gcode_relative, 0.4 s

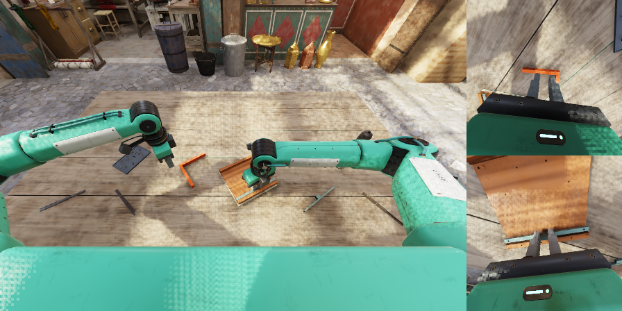R 431 -90 42, 0 0 -100, 49 -87 0, 17. L 484 239 132, -1 0 -100, 87 50 -1, 19. Base. Head 0 52. Camera 130 1 629, 61 0 -79, 0 -100 0

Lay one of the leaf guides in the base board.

T1 G91 G1 X0.6 Y-0.9 Z-6.1 A0.0 B0.0 C0.0 S0.4
